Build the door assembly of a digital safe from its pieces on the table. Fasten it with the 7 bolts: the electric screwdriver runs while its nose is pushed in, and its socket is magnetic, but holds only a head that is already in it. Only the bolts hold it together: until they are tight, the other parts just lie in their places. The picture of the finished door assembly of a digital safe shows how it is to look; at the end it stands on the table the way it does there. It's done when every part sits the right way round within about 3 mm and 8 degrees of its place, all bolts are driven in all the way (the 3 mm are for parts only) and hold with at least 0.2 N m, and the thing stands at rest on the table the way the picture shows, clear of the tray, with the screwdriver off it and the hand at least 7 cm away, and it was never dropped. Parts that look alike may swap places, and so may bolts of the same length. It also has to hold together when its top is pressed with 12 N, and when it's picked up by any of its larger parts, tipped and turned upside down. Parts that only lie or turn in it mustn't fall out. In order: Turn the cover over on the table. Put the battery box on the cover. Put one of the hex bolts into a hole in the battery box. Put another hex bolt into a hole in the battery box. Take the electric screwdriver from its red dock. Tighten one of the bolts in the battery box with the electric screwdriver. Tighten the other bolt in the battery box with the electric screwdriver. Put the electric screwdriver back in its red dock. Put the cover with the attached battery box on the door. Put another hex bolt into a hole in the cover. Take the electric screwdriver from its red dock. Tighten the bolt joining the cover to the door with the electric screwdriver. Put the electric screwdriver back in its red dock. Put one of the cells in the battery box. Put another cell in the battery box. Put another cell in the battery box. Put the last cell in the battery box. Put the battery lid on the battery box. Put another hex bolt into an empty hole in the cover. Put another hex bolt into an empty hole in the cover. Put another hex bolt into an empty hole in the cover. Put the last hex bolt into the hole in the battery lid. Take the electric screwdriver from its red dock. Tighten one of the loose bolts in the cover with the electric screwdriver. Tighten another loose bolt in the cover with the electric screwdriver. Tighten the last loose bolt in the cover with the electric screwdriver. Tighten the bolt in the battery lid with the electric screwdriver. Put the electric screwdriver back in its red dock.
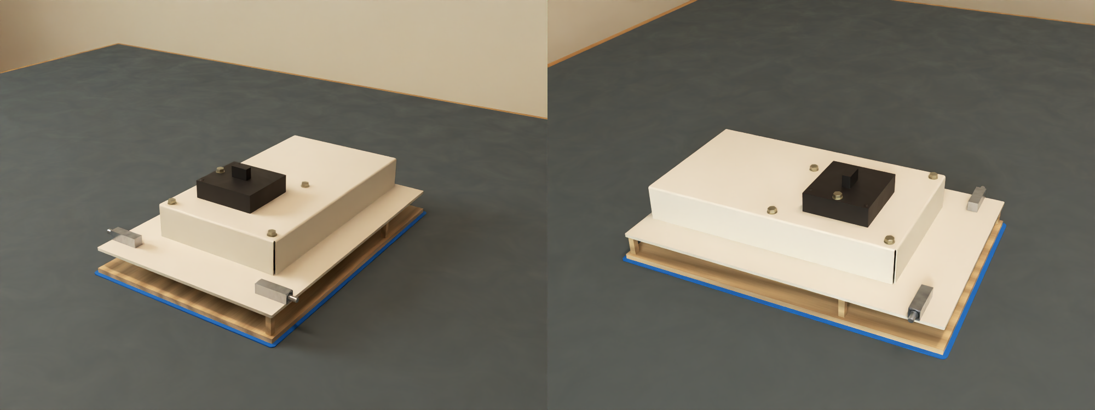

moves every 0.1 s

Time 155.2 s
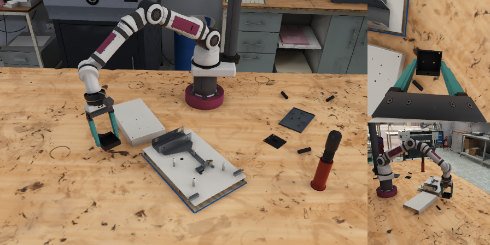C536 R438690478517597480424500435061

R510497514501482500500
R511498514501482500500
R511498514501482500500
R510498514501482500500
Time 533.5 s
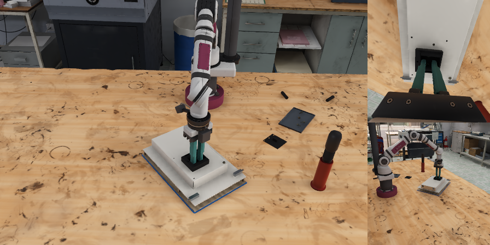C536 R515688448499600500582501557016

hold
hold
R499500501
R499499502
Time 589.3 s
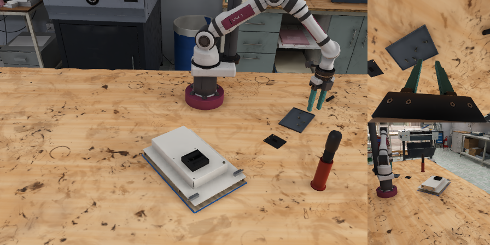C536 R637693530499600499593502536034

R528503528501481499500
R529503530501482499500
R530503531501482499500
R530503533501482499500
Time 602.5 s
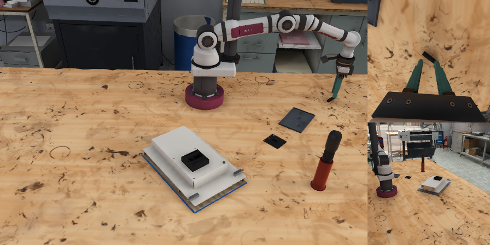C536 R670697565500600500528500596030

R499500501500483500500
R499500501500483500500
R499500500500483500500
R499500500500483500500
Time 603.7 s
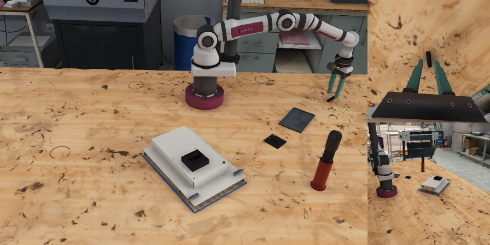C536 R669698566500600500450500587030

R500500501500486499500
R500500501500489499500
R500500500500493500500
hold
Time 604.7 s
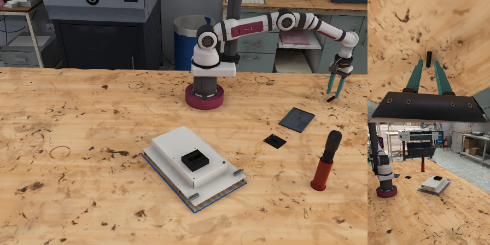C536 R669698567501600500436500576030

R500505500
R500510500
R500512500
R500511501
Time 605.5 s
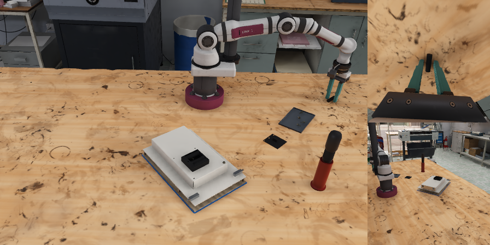C536 R669705567500600500436500576026

hold
hold
R500500500500500500474
hold
hold
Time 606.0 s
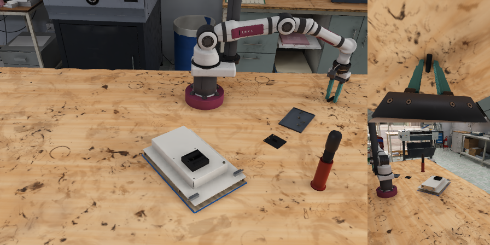C536 R669705567500600500436500576026

hold
hold
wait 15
R500498500
R499491499500501500500
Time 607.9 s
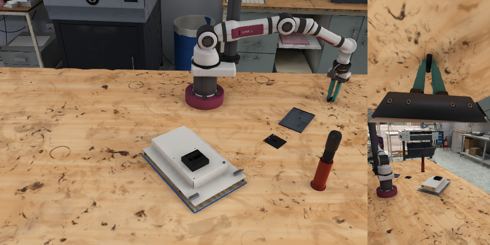C536 R669705567501600500436500576013

R498485497500502500500
R493487490500507500500
R488493482500513501500
R485497477500517501500
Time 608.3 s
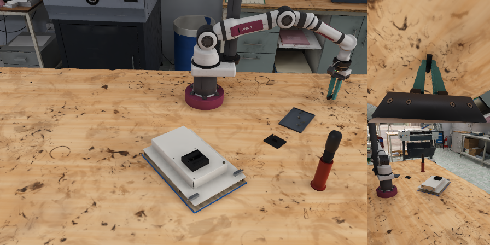C536 R666700562501600500444500583013

R483500476499518501500
R483500476499518501500
R483499477500518500500
R483499477500519500500
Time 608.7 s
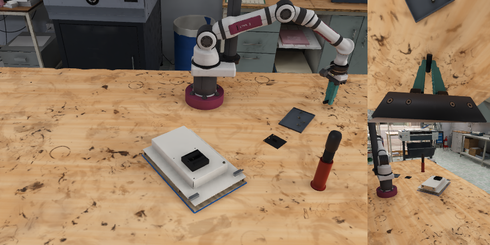C536 R659700552501600500468500595013

R484500477500519501500
R484500478500518501500
R484499479499518501500
R483500479499518501500
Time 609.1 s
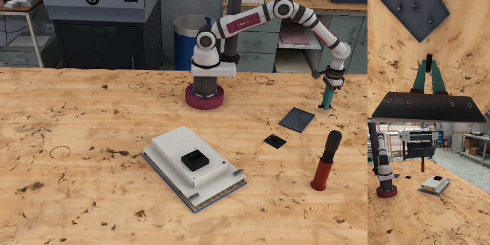C536 R652699542501600500495500600013

R483500479500518501500
R484500480500519500500
R484501481500519500500
R484501481500518501500
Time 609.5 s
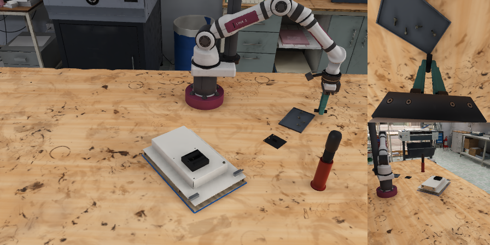C536 R645700533501600500523500597013

R485500481499518501500
R485500482499518501500
R484500483500518500500
R484500483500518500500
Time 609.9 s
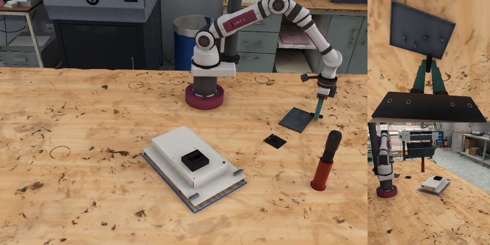C536 R639700526500600499545500589013

R484501483500519501500
R484500483500519501500
R484500484500518500500
R485500484499518500500
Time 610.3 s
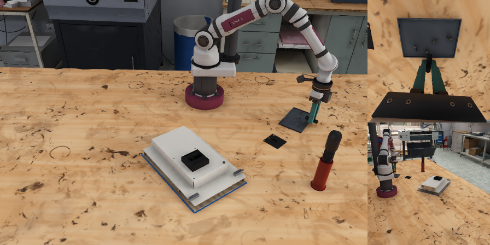C536 R632700519500600500568500573013

R485500484499518501500
R485500484500518501500
R485501484500519500500
R485501484500519500500
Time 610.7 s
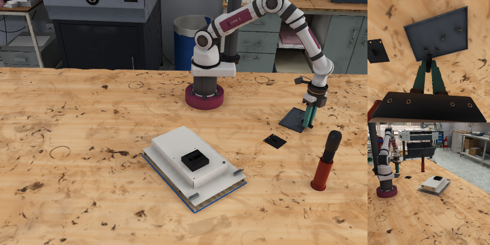C536 R624700511500600500587500549013

R485501484500518500500
R486500485500518500500
R485499485500518501500
R485499485500518501500
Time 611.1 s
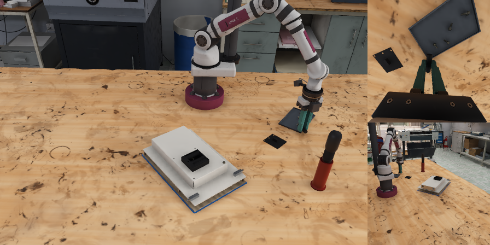C536 R618700504500600500597500523013

R486500485499518500500
R487501486499519500500
R486501486500519501500
R486500486500518501500
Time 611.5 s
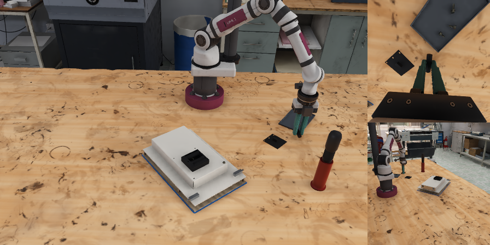C536 R611700498500600500600500495013

R486500486500518500500
R486500486500518500500
R485500485500518500500
R485500485499518501500
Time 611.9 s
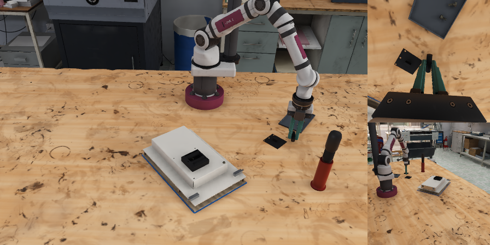C536 R605700492500600501595500469013

R486500486499518501500
R486499486500519500500
R486499485500519500500
R486500485499518500500
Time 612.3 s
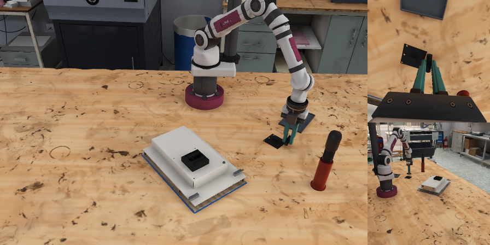C536 R598700486500600501582500443013

R486501485499518501500
R486501485500518501500
R485501485500518500500
R485500486499518500500
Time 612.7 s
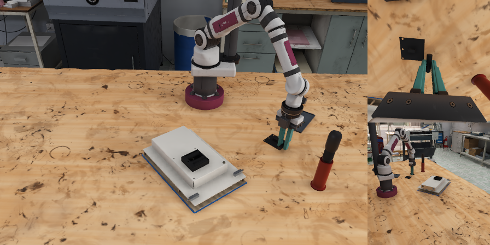C536 R592701480500600501564501423013

R486500485499518500500
R485501485500518500500
R484501486500519500500
R485501486500519500500
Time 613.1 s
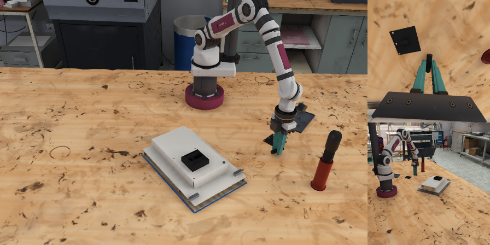C536 R586701474500600501544500410013

R486500485500517501500
R487500486499516501500
R489500489499514500500
R493504493500509500500
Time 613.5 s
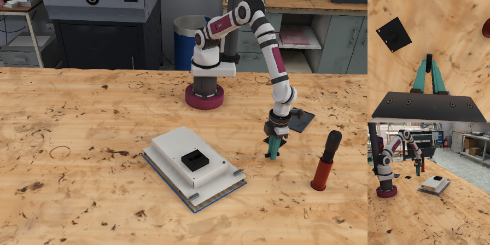C536 R579701468500600500517500402013

R496507496500504500500
R499509498
R500508500
R500505500
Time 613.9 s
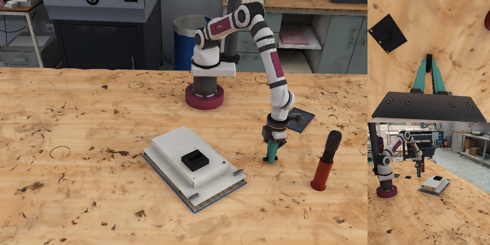C536 R578704467500600500514501401013

R500502500
hold
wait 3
R500500500500501500500
hold
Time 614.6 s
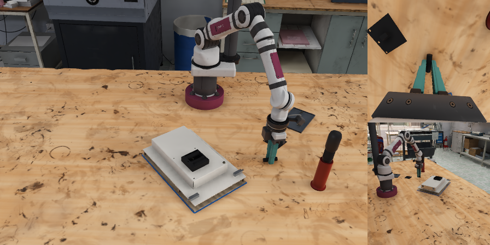C536 R578705467500600500513500401013

R500500500500500500515
R500500500500500500508
hold
hold
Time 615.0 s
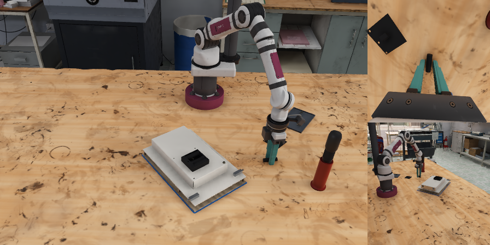C536 R578705467500600500513500401021

hold
hold
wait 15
R500498500
R500491501500499500500
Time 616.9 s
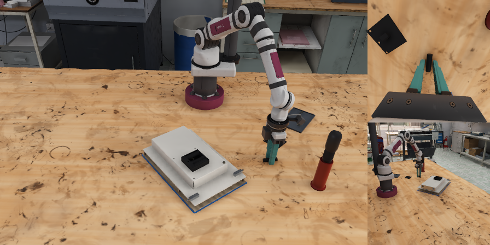C536 R578704467500600500513500401021

R499485501499498501500
R499487501497493502500
R499493501496488503500
R499497501495485504500
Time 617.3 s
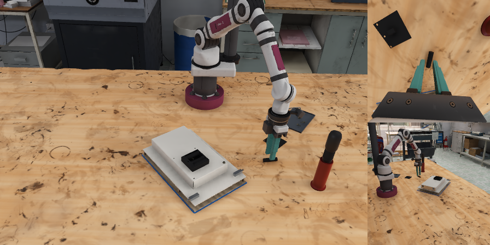C536 R578699468497600495526496403021

R499499501494484505500
R499500502494483505500
R499500502494483505539
R499499501494484505500
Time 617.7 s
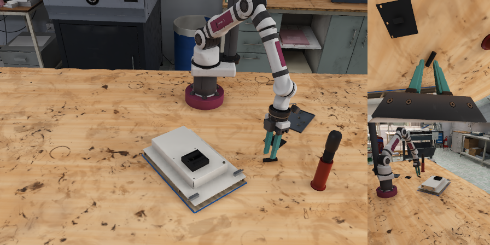C536 R578699468492599485549490414031

R500498501494484505500
R499499501494483505500
R499499501494483504500
R499499501494484504500
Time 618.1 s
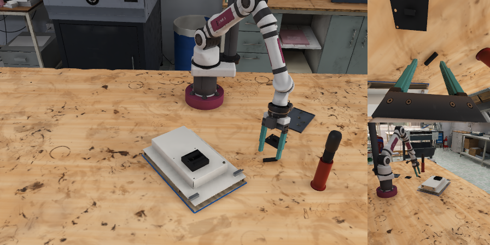C536 R578698468491596475568487428060

R499499502494484505500
R500499502494484505500
R500498501494484505500
R500498501494484505500
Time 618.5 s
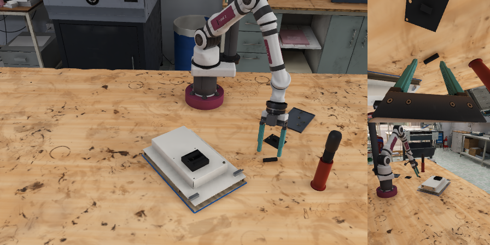C536 R578698469492592463586487450060

R500498502494484505500
R500499502494484504500
R501499502494483504500
R501498502494483505500
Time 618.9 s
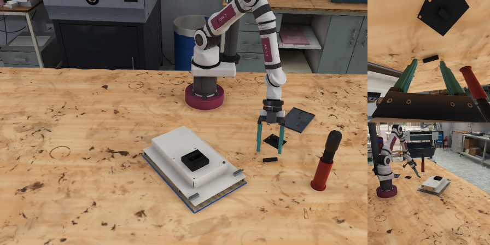C536 R578697470496588453596490474060

R501498502494483505500
R501499502494484505500
R501499502494484504500
R501499502494484504500
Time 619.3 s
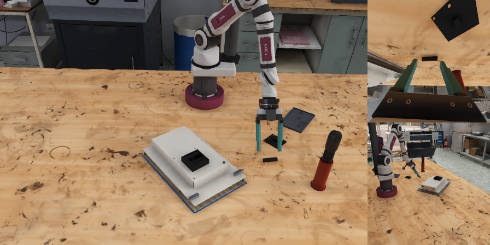C536 R579696471503584446600495498060

R501499502495485504500
R501500501496488503500
R501500500497493502500
hold
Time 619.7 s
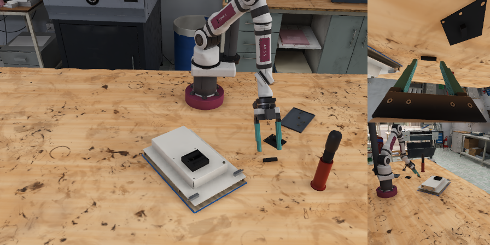C536 R579696471508581442599500513060

hold
R500500500500499500500
hold
R500500500500500500500
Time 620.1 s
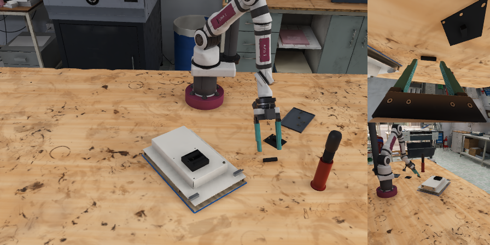C536 R579696471508581442599500514060

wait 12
R500500500500500500497
R500501497500500500507
R501502492
R502504491
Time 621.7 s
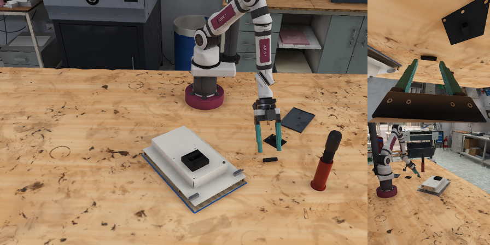C536 R579697470508581442599500514057

R501506493500499500500
R501507495
R500508497
R500507498
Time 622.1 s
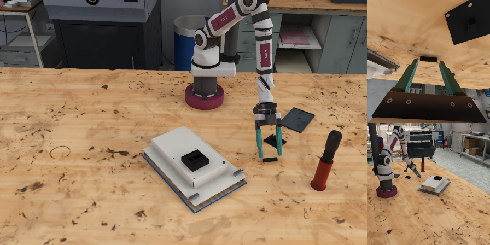C536 R580700467508581442599500514057

R500506499
R500504500
R500502500
hold
